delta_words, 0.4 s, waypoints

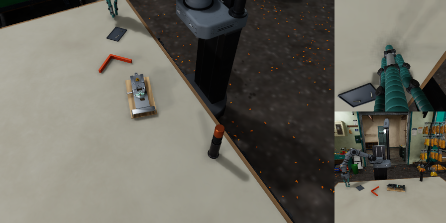R -354 1003 1495, 0 100 0, 7 0 100, 22. Base. Camera 1025, -1 81 59, 100 2 0

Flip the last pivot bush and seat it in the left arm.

R down 1 tipaway 0 close 13 B500500500
